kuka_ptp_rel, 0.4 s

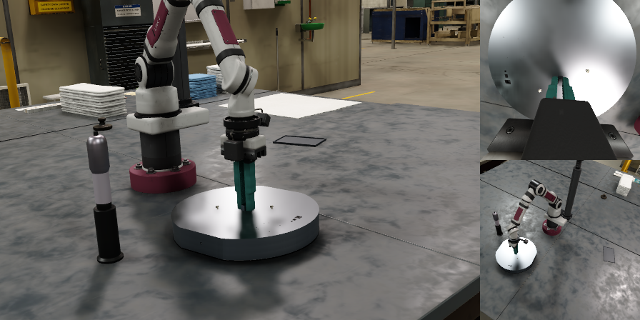R joints 10 39 103 -11 44 56, 401 -70 61, 0 1 -100, -98 -21 0, 9. Camera 1169 -741 435, -73 63 -27, 66 75 -5

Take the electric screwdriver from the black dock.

PTP_REL {A1 -0.05, A2 -0.04, A3 0.09, A4 0.01, A5 -0.06, A6 0.06}
GRIP(6.3)
